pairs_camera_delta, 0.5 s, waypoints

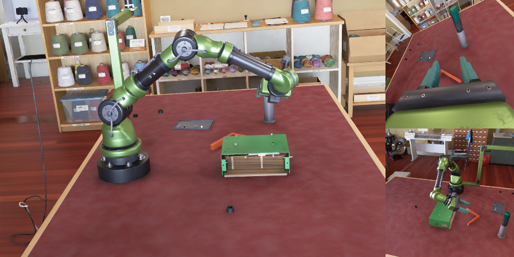R 250 -116 1718, -10 11 99, 99 14 9, 49. Camera 680, -8 -94 -34

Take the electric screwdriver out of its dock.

position x=+18 y=-84 z=+122 rotation rx=-15.9 ry=+4.0 rz=+2.8 grip=+4
